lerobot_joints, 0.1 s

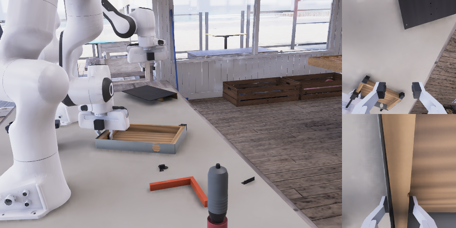R joints 50 21 9 152 -23 9 17, 237 3 26, 0 -1 -100, 90 -44 0, 25. L joints 45 -18 -46 151 -19 44 -66, 474 361 222, 0 0 -100, 99 17 0, 44. Camera 260 -1189 486, 19 93 -31, 98 -21 -4
{"right_j1.pos": 49.6, "right_j2.pos": 20.5, "right_j3.pos": 9.5, "right_j4.pos": 151.7, "right_j5.pos": -22.6, "right_j6.pos": 9.1, "right_j7.pos": 16.8, "right_grip.pos": 31, "left_j1.pos": 44.6, "left_j2.pos": -18.4, "left_j3.pos": -46.0, "left_j4.pos": 150.7, "left_j5.pos": -19.1, "left_j6.pos": 43.7, "left_j7.pos": -66.1, "left_grip.pos": 55}

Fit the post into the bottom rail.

{"right_j1.pos": 49.7, "right_j2.pos": 20.6, "right_j3.pos": 9.5, "right_j4.pos": 151.5, "right_j5.pos": -22.5, "right_j6.pos": 9.2, "right_j7.pos": 16.9, "right_grip.pos": 26, "left_j1.pos": 44.6, "left_j2.pos": -18.4, "left_j3.pos": -46.0, "left_j4.pos": 150.7, "left_j5.pos": -19.1, "left_j6.pos": 43.7, "left_j7.pos": -66.1, "left_grip.pos": 55}
